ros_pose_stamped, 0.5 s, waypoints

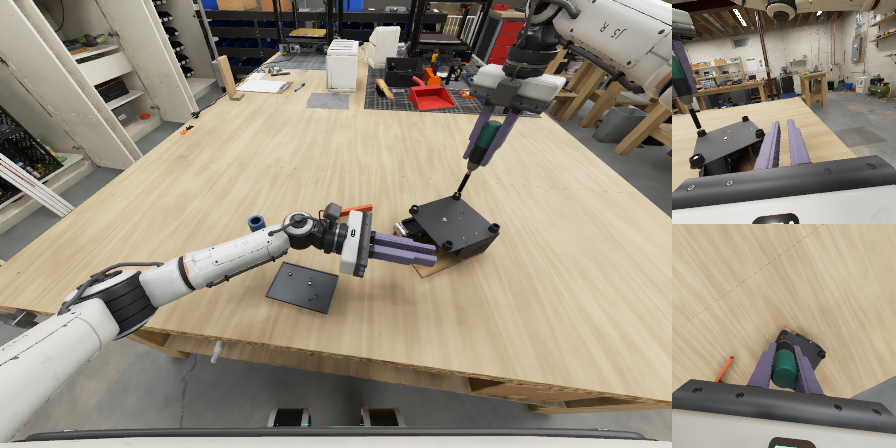R 611 -328 213, 0 0 -100, -74 -67 0, 30. L 395 -180 127, -18 -98 -8, -98 18 0, 14. Base. Head 0 48. Camera 149 0 493, 67 0 -74, 0 -100 0
right_pose: {position: {x: 0.6107, y: -0.3279, z: 0.2129}, orientation: {x: 0.914, y: -0.405, z: 0.002, w: 0.001}}
right_gripper: {position: 0.0300}
left_pose: {position: {x: 0.3954, y: -0.1801, z: 0.1267}, orientation: {x: 0.472, y: -0.564, z: 0.433, w: 0.520}}
left_gripper: {position: 0.0143}
base: {forward: 0.0000, left: 0.0000, turn_left: 0.000}
head: {pan: -0.002, tilt: 0.839}

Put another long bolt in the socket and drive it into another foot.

right_pose: {position: {x: 0.6108, y: -0.3280, z: 0.2054}, orientation: {x: 0.914, y: -0.405, z: 0.003, w: 0.000}}
right_gripper: {position: 0.0000}
left_pose: {position: {x: 0.3950, y: -0.1802, z: 0.1189}, orientation: {x: 0.472, y: -0.564, z: 0.434, w: 0.521}}
